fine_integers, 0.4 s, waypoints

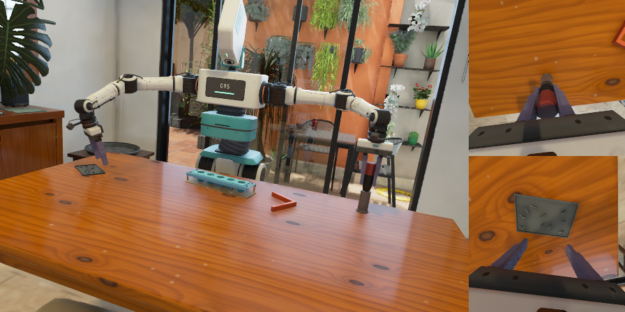R 454 -465 46, -26 16 -95, -53 -85 1, 100. L 289 705 128, 0 0 -100, 2 -100 0, 35. Base. Camera 1725 634 500, -92 -32 -23, -35 93 10
45361,-46541,4581,-29109,8391,4539,9982,28881,70503,12755,-31399,-291,-3,3497,0,0,0

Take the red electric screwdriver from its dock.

47589,-46745,6113,-28000,13390,3167,5982,28855,70541,16795,-31371,-296,-20,0,-4,2,1
